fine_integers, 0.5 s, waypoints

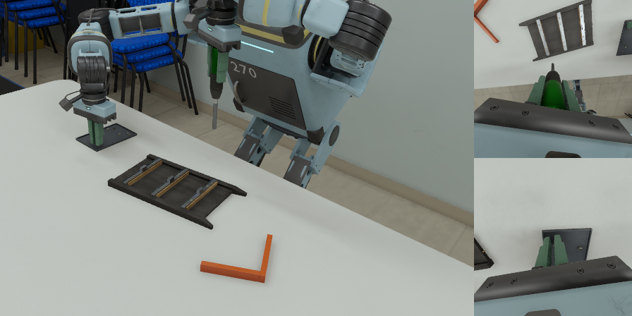R 508 -250 784, 0 -1 -100, 19 -98 1, 8. L 410 91 1056, 0 0 -100, -32 -95 0, 31. Base. Camera 1242 784 1461, -70 -51 -50, -63 77 8
50791,-24960,78426,31214,3002,-32,793,41001,9084,105595,-30956,5126,-46,3087,0,0,0

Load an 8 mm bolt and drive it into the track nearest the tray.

50689,-24922,77590,31214,3008,-21,897,40986,9080,105682,-30953,5131,-37,0,1,9,0
